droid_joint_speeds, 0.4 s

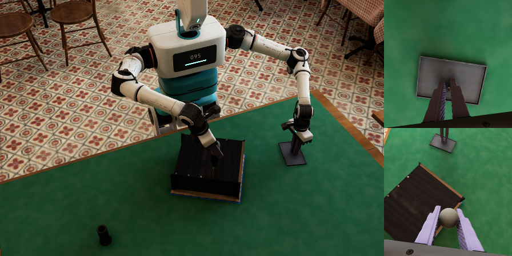R joints 111 25 -109 66 -48 75 125, 569 -77 1050, -1 41 -91, 100 1 0, 33. L joints 68 55 -83 82 -101 77 -60, 497 367 780, 0 0 -100, -100 -4 0, 12. Torso joints 360. Base. Camera 1446 -502 2160, -66 24 -71, 36 93 -2

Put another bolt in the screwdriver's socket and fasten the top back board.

[-0.01, 0.01, 0.00, 0.01, -0.01, -0.02, 0.00, 0.99, -0.02, -0.02, -0.01, -0.03, -0.01, -0.03, -0.01, 0.91, 0.000, 0.000, 0.000, 0.000]
